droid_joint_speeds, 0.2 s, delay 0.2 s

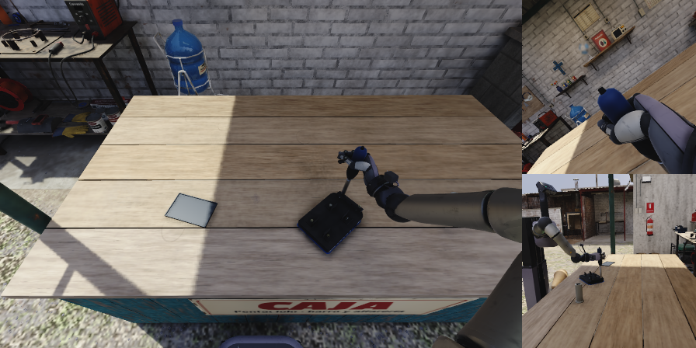R joints 119 51 11 96 -72 53 91, 586 -233 200, 49 87 -4, 87 -50 0, 0, tips 12 40 101, 18 40 104, 4 39 102, -9 35 97. Torso joints 754. Base. Head 0 50. Camera 127 -2 663, 64 0 -76, 0 -100 0

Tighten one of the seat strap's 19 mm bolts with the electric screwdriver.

[0.00, 0.00, 0.00, 0.00, 0.00, 0.00, 0.00, 1.00, 0.000, 0.000, 0.000, 0.000, 0.000, 0.000, 0.000, 0.000, 0.000, 0.000, 0.000, 0.000, 0.000, 0.000, 0.000, 0.00, 0.00, 0.00]
